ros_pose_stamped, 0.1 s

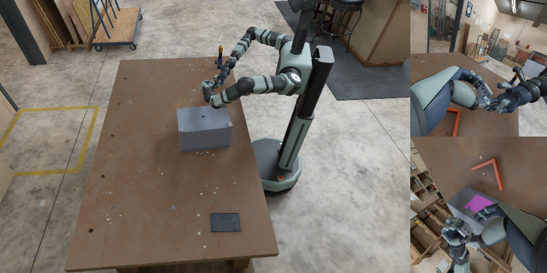R 512 58 247, 33 88 33, 10 32 -94, 42, tips 13 12 105, 20 66 105, 5 67 105, -8 34 56. L 527 94 262, -33 -88 -34, -94 35 0, 27, tips 12 -17 105, 20 -57 105, 5 -56 105, -9 -35 48. Base. Camera 292 1410 1251, 13 -65 -75, -98 -20 0
right_pose: {position: {x: 0.5118, y: 0.0580, z: 0.2467}, orientation: {x: -0.568, y: 0.106, z: -0.137, w: 0.805}}
right_gripper: {position: 0.0422}
right_thumb: {thumb_x: 0.0128, thumb_y: 0.0118, thumb_z: 0.1047}
right_index: {index_x: 0.0199, index_y: 0.0663, index_z: 0.1053}
right_middle: {middle_x: 0.0054, middle_y: 0.0669, middle_z: 0.1052}
right_ring: {ring_x: -0.0082, ring_y: 0.0338, ring_z: 0.0557}
left_pose: {position: {x: 0.5267, y: 0.0945, z: 0.2617}, orientation: {x: 0.467, y: -0.672, z: 0.328, w: 0.472}}
left_gripper: {position: 0.0266}
left_thumb: {thumb_x: 0.0120, thumb_y: -0.0173, thumb_z: 0.1049}
left_index: {index_x: 0.0198, index_y: -0.0566, index_z: 0.1052}
left_middle: {middle_x: 0.0049, middle_y: -0.0564, middle_z: 0.1050}
left_ring: {ring_x: -0.0087, ring_y: -0.0353, ring_z: 0.0484}
base: {forward: 0.0000, left: 0.0000, turn_left: 0.000}

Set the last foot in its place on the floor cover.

right_pose: {position: {x: 0.5157, y: 0.0719, z: 0.2508}, orientation: {x: -0.568, y: 0.106, z: -0.137, w: 0.805}}
right_gripper: {position: 0.0418}
right_index: {index_x: 0.0199, index_y: 0.0665, index_z: 0.1054}
right_middle: {middle_x: 0.0054, middle_y: 0.0671, middle_z: 0.1051}
right_ring: {ring_x: -0.0082, ring_y: 0.0338, ring_z: 0.0558}
left_pose: {position: {x: 0.5269, y: 0.0945, z: 0.2616}, orientation: {x: 0.467, y: -0.672, z: 0.328, w: 0.472}}
left_gripper: {position: 0.0117}
left_thumb: {thumb_x: 0.0121, thumb_y: -0.0250, thumb_z: 0.1035}
left_index: {index_x: 0.0199, index_y: -0.0530, index_z: 0.1044}
left_middle: {middle_x: 0.0055, middle_y: -0.0524, middle_z: 0.1043}
left_ring: {ring_x: -0.0088, ring_y: -0.0353, ring_z: 0.0485}
